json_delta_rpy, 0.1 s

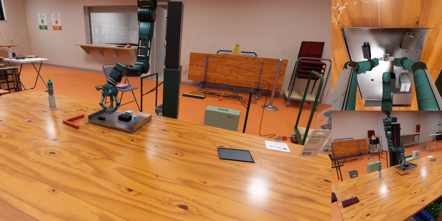R 211 368 66, 0 0 -100, -71 -70 0, 31, tips 0 -27 151, 22 13 151, -16 9 149. Base. Camera -261 1491 494, 11 -94 -34, -99 -14 5

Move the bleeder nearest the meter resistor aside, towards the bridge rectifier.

{"arm": {"position": {"x": 0.0, "y": 0.1, "z": -6.9}, "grip": 0.11}}
